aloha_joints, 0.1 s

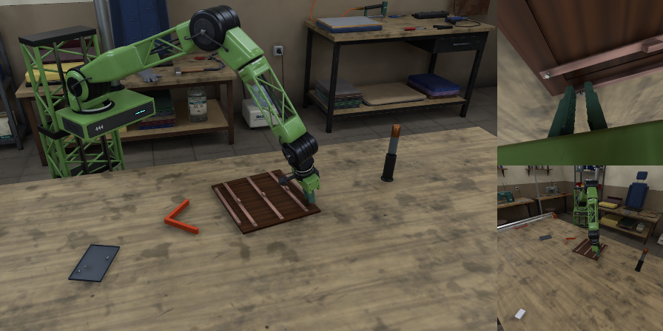R joints -9 63 82 28 32 -76, 1006 216 18, 7 27 -96, -88 46 6, 17. Torso joints 700. Base. Camera 1601 -875 874, -54 67 -50, 78 62 -1
[-0.162, 1.092, 1.424, 0.496, 0.557, -1.332, 0.16, 0.700, 0.000, 0.000, 0.000]

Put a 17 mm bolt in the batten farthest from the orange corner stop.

[-0.174, 1.094, 1.411, 0.404, 0.566, -1.242, 0.16, 0.700, 0.000, 0.000, 0.000]
